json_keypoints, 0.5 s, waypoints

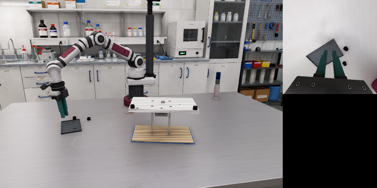R 265 -412 58, -4 9 -100, -90 44 7, 17. Camera 1274 -168 449, -95 15 -28, 16 99 -1
{"arm": {"points": [269.5, -422.4, 177.9, 281.4, -419.8, 57.1, 248.3, -403.7, 59.8]}}

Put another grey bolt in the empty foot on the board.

{"arm": {"points": [262.2, -428.1, 168.8, 274.0, -419.9, 48.2, 237.2, -418.9, 50.3]}}
